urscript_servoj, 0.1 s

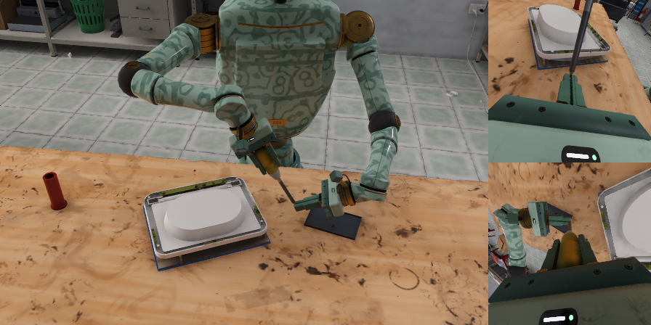R joints 94 38 -86 103 116 -74 78, 510 -61 206, 9 49 -87, 11 -87 -48, 33. L joints 48 17 -38 66 126 -91 124, 523 24 72, -15 -90 -42, -99 17 0, 2. Torso joints 285. Base. Camera 1461 -178 937, -80 4 -60, 5 100 0
servoj([1.6446, 0.6662, -1.5011, 1.7955, 2.0176, -1.2911, 1.3614]) # right
rq_move(178) # right
servoj([0.8392, 0.2996, -0.6699, 1.1523, 2.2021, -1.5936, 2.1654]) # left
rq_move(251) # left
set_torso([0.285])
set_base([0.000, 0.000, 0.0000])

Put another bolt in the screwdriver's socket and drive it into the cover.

servoj([1.6413, 0.6608, -1.5025, 1.7935, 2.0124, -1.2874, 1.3634]) # right
rq_move(255) # right
servoj([0.8390, 0.2997, -0.6696, 1.1529, 2.2032, -1.5932, 2.1651]) # left
rq_move(254) # left
set_base([0.000, 0.000, 0.0004])
